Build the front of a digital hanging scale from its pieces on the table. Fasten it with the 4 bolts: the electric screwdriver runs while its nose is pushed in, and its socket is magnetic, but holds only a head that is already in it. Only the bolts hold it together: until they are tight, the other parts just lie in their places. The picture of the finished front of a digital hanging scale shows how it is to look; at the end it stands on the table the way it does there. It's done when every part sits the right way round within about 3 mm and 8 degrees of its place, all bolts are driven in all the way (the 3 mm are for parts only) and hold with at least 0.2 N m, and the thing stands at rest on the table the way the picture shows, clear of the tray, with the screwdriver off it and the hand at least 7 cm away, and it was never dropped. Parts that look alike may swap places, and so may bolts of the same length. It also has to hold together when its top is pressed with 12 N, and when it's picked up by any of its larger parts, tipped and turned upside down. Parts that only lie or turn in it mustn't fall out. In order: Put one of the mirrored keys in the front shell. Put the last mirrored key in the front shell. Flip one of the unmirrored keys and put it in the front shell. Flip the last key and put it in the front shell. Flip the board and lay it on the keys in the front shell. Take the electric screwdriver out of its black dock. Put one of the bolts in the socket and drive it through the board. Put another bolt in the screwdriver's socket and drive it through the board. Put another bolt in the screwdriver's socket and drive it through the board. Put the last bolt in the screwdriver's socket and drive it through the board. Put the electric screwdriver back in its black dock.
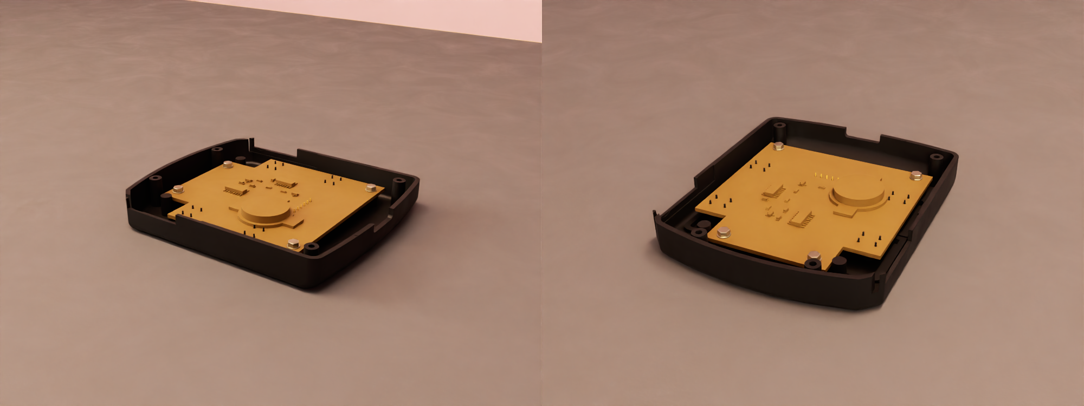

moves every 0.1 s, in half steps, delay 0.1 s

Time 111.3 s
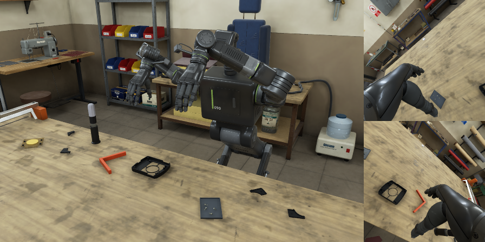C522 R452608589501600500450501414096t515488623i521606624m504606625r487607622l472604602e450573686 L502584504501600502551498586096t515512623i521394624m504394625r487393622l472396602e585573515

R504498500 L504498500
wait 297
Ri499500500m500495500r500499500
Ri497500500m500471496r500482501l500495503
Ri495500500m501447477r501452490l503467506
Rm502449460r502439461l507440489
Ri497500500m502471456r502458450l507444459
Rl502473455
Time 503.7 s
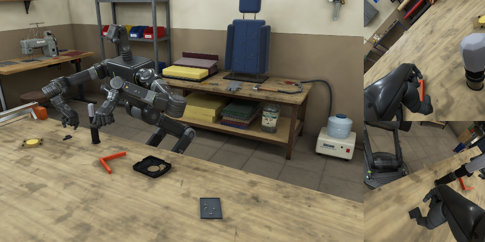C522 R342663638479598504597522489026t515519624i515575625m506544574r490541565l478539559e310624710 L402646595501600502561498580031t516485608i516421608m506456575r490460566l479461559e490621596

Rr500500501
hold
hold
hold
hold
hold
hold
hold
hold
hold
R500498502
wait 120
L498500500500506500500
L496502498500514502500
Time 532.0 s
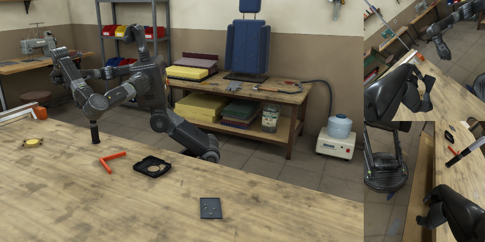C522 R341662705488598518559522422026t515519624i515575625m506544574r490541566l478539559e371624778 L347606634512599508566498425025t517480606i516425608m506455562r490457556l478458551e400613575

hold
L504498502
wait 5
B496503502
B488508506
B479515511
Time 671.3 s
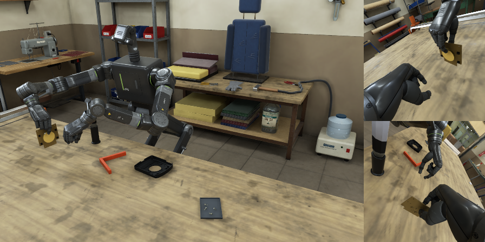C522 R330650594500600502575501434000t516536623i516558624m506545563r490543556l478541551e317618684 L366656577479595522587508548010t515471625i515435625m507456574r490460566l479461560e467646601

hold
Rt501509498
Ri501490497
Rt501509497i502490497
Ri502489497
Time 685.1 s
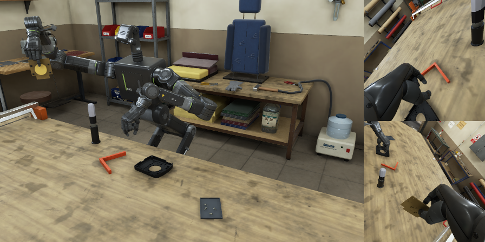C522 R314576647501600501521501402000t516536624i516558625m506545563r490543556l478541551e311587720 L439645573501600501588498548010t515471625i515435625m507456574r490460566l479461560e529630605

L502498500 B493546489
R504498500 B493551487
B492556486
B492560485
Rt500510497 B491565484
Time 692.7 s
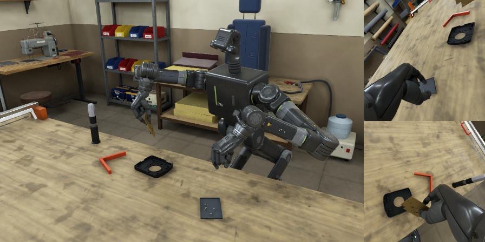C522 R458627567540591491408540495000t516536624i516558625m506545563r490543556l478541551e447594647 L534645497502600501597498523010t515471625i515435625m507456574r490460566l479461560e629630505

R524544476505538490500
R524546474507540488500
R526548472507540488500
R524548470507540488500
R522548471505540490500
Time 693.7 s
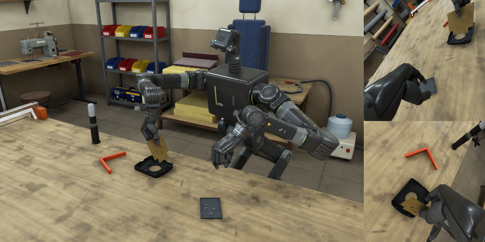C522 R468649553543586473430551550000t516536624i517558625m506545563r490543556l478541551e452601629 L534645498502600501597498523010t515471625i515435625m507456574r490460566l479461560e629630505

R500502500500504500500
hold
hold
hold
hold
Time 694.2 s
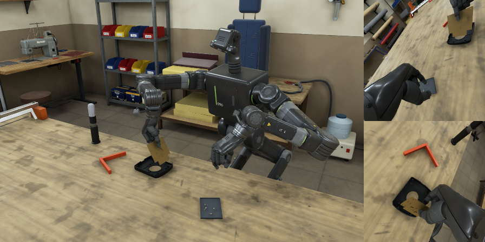C522 R469650552543586471433551553000t516536624i517558625m506545563r490543556l478541551e452602628 L534645498502600501597498523010t515471625i515435625m507456574r490460566l479461560e629630505

hold
hold
hold
hold
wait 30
Rt502510497
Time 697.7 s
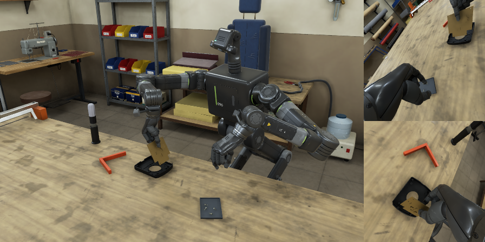C522 R469650552543586472433551553000t516536624i517558625m506545563r490543556l478541551e452602628 L534645497502600501597498523010t515471625i515435625m507456574r490460566l479461560e629630505

hold
hold
Rt501510497
hold
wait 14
Rt500510497
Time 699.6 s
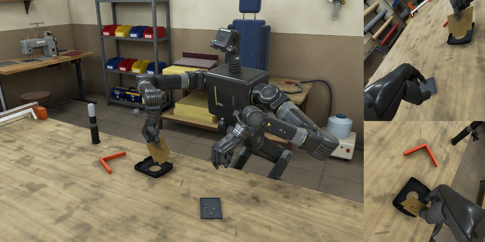C522 R469650552543586472433551553000t517536624i517557625m506545563r490543556l478541551e452602628 L534645497502600501597498523010t515471625i515435625m507456574r490460566l479461560e629630505

hold
hold
Rt501510497
hold
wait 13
Rt502510497
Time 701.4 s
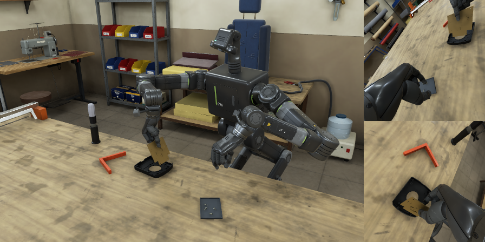C522 R469650552543586472433551553000t516536624i517557625m506545563r490543556l478541551e452602628 L534645497502600501597498523010t515471625i515435625m507456574r490460566l479461560e629630505

hold
hold
Rt501510497
hold
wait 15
Rt500510497
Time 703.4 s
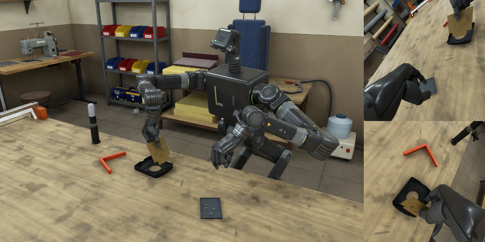C522 R469650552543586472433551553000t517536624i517557625m506545563r490543556l478541551e452602628 L534645497502600501597498523010t515471625i515435625m507456574r490460566l479461560e629630505

hold
R500500500
R498504496t501510497
R497510492502500498500
R493512489
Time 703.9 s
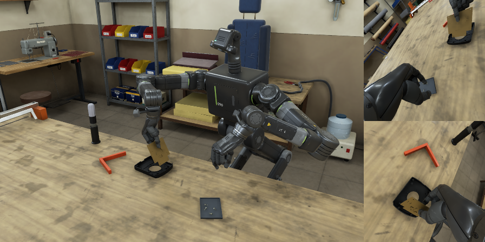C522 R468651552543586472433551553000t516536624i517557625m506545563r490543556l478541551e452602628 L534645498502600501597498523010t515471625i515435625m507456574r490460566l479461560e629630505

R493514489504498498500
R495512492
R496510494502500498500
R496506496
R498502498500500500500
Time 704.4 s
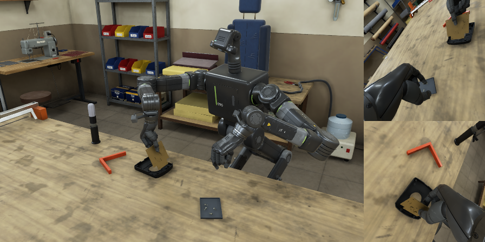C522 R467654549545586474433551554000t516536624i517557625m506545563r490543556l478541551e454604624 L534645497502600501597498523010t515471625i515435625m507456574r490460566l479461560e629630505

hold
hold
R500496504
hold
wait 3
Rt502510497
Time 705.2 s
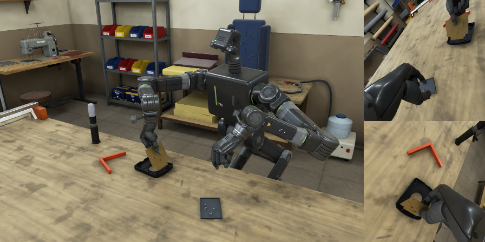C522 R467655549545586474433551554000t516536624i517557625m506545563r490543556l478541551e454604624 L534645497502600501597498523010t515471625i515435625m507456574r490460566l479461560e629630505

hold
hold
hold
Rt501510497
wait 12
Rt500510497
hold
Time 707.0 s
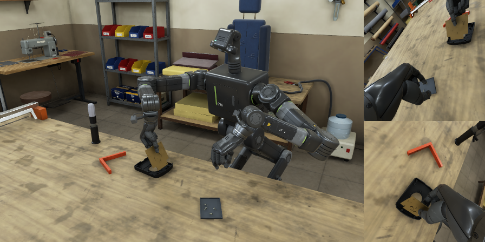C522 R467655549544586474433551554000t517536624i517557625m506545563r490543556l478541551e454604624 L534645497502600501597498523010t515471625i515435625m507456574r490460566l479461560e629630505

hold
Rt501510497
hold
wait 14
Rt502510497
hold
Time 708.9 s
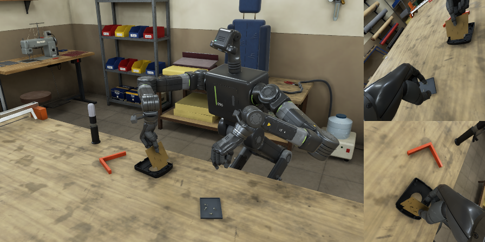C522 R467655549544586474433551554000t516536624i517557625m506545563r490543556l478541551e454604624 L534645497502600501597498523010t515471625i515435625m507456574r490460566l479461560e629630505

hold
hold
Rt501510497
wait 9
Rt500510497
hold
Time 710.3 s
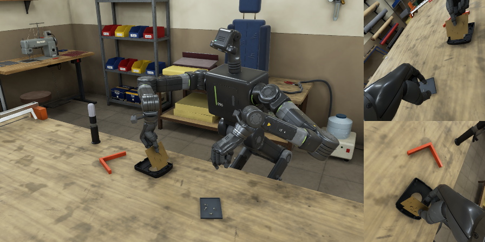C522 R467655549544586474433551554000t517536624i517557625m506545563r490543556l478541551e454604624 L534645497502600501597498523010t515471625i515435625m507456574r490460566l479461560e629630505

hold
Rt501510497
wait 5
R500502504
R500506504500498500500
R500510504
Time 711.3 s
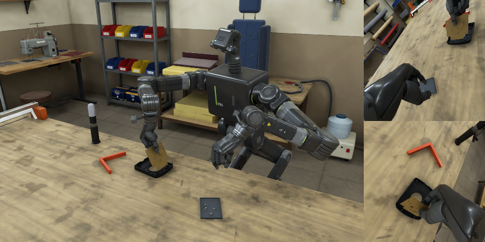C522 R467655549544586474433551554000t516536624i517557625m506545563r490543556l478541551e454604624 L534645497502600501597498523010t515471625i515435625m507456574r490460566l479461560e629630505

R500510504
R500510504
R502508502
R502506502
R502506502
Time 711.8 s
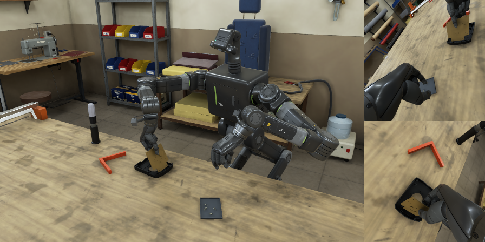C522 R467658549545586475432551553000t516536624i517557625m506545563r490543556l478541551e454605624 L534645497502600501597498523010t515471625i515435625m507456574r490460566l479461560e629630505

R500504502
R500502502
hold
hold
hold
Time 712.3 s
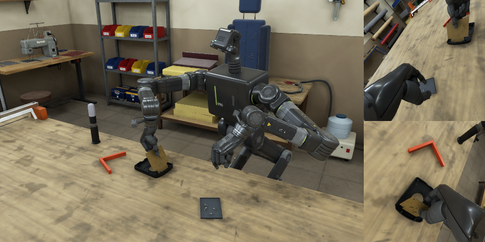C522 R467659549545586475433551553000t516536624i517557625m506545563r490543556l478541551e454606624 L534645497502600501597498523010t515471625i515435625m507456574r490460566l479461560e629630505

hold
Rt502510497
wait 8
Rt501507498i501491497
Rt500503499i500497499
Rt500499500i500501500
Rt500499500i500501500
Rt500498500i500502500
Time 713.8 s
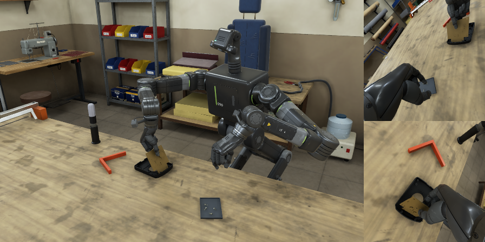C522 R467659549545586475433551553002t516535624i516559625m506545563r490543556l478541551e454606624 L534645497502600501597498523010t515471625i515435625m507456574r490460566l479461560e629630505

Rt500498500i500502500
Rt500494500i500505500m500500502r500499501l500499501
Ri499505500r500499504l501498503
Rt500496500m500499507l501498505
Rt499498500i499502500m500500505r500499507
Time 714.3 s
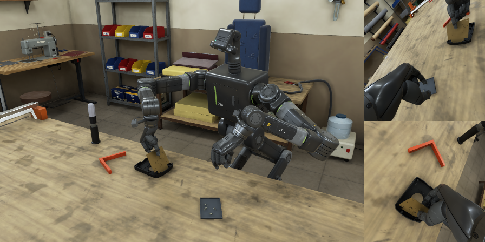C522 R467659549545586475433551553010t516529624i516564625m506545564r490541558l478540552e454606624 L534645497502600501597498523010t515471625i515435625m507456574r490460566l479461560e629630505

Ri499501500m500500503
Rm500500502r500499504l500500502
Rm500500502
Rm500500502r500500501l500500502
Rm500500502
R498496506500500502500m500500502r500500501l500500502
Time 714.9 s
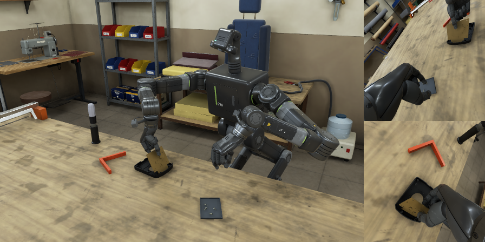C522 R467659549545586475433551553012t515528624i515566625m507544571r490540565l478539558e454606624 L534645497502600501597498523010t515471625i515435625m507456574r490460566l479461560e629630505

R495496508500500506500m500500502
R489494511501500514500m500500502
R485494513501500518500
R483496515499500516500
R485502517497502510500
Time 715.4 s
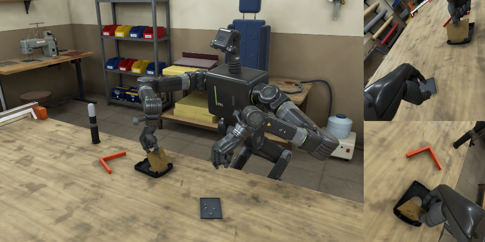C522 R465658550537590475428545554012t515527624i515566625m507543573r490540566l478539560e454605625 L534645497502600501597498523010t515471625i515435625m507456574r490460566l479461560e629630505

R485510517496500502500
R485518515494500496500
R487522511493500491500
R487522511493500491500
R489522509e493510516
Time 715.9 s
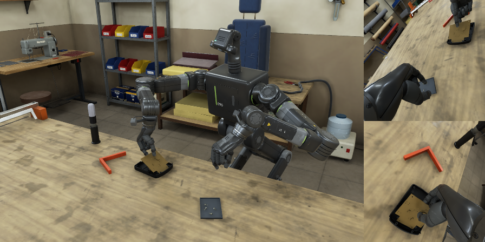C522 R461662553538588471429547552013t515527624i515567625m507543574r490540566l478539560e451607630 L533645498502600501597498523010t515471625i515435625m507456574r490460566l479461560e629630505

R491522509498500496500
R493518508
R493514508
R495512508
R498510506
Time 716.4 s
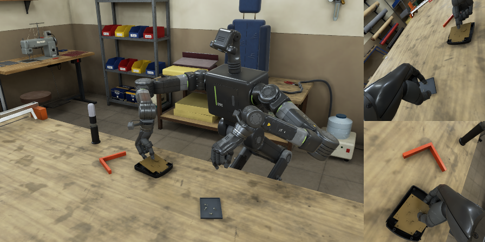C522 R459667555540587470430550551013t515527624i515567625m507543574r490540566l478539560e450609633 L534645497502600501597498523010t515471625i515435625m507456574r490460566l479461560e629630505

R498510506
R498510506
R498512506
R500510506
R498508506
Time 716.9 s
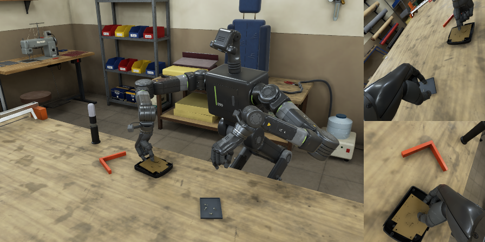C522 R459670555540587470430550551013t515527624i515567625m507543574r490540566l478539560e450611633 L534645497502600501597498523010t515471625i515435625m507456574r490460566l479461560e629630505

R496504506
R493502508
R491496507i500499501
R493490508
R493486508
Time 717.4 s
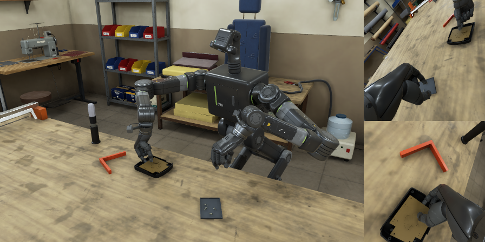C522 R457671557540587470430550551013t515527624i515567626m507543574r490540566l478539560e449612635 L534645497502600501597498523010t515471625i515435625m507456574r490460566l479461560e629630505

R495488508i500500499
R496490506
hold
hold
hold
